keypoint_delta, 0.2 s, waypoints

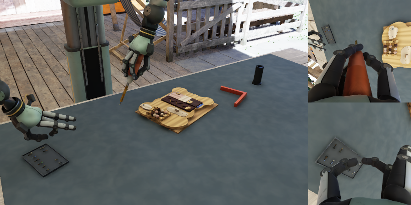R -354 564 754, 41 87 27, 90 -44 5, 8, tips 0 -14 129, 23 98 133, 0 12 131, -23 103 129. L -79 428 965, -33 92 -22, 78 40 48, 27, tips 0 16 144, 23 0 146, 0 -29 147, -23 -2 146. Base. Camera 644, 0 50 87, 100 0 0

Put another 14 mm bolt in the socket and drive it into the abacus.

R502501508481510478483508503t500500500i500504496m500500500r500500500 L530492531504500506525517518t500481491i500501500m500527491r500501499 B500500500
